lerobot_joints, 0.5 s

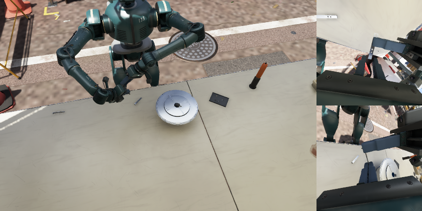R joints 96 31 -107 67 -28 88 15, 475 -96 959, -50 61 -61, 0 71 71, 1. L joints 105 22 -105 101 -60 35 95, 425 -103 980, 0 -71 -71, 49 -62 61, 21. Torso joints 338. Base. Camera 1240 -89 1914, -55 12 -83, 22 98 0
{"right_j1.pos": 96.3, "right_j2.pos": 31.2, "right_j3.pos": -106.7, "right_j4.pos": 67.1, "right_j5.pos": -27.7, "right_j6.pos": 87.9, "right_j7.pos": 15.3, "right_grip.pos": 1, "left_j1.pos": 105.3, "left_j2.pos": 21.5, "left_j3.pos": -105.3, "left_j4.pos": 101.1, "left_j5.pos": -60.4, "left_j6.pos": 35.2, "left_j7.pos": 95.5, "left_grip.pos": 19, "t1.pos": 337.8, "forward.pos": 0.0, "left.pos": 0.0, "turn_left.pos": 0.0}

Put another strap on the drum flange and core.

{"right_j1.pos": 96.3, "right_j2.pos": 31.2, "right_j3.pos": -106.7, "right_j4.pos": 67.1, "right_j5.pos": -27.7, "right_j6.pos": 87.9, "right_j7.pos": 15.3, "right_grip.pos": 0, "left_j1.pos": 105.3, "left_j2.pos": 21.1, "left_j3.pos": -105.7, "left_j4.pos": 101.0, "left_j5.pos": -60.8, "left_j6.pos": 34.7, "left_j7.pos": 95.9, "left_grip.pos": 12, "t1.pos": 337.9, "forward.pos": -0.1, "left.pos": 0.0, "turn_left.pos": 0.0}
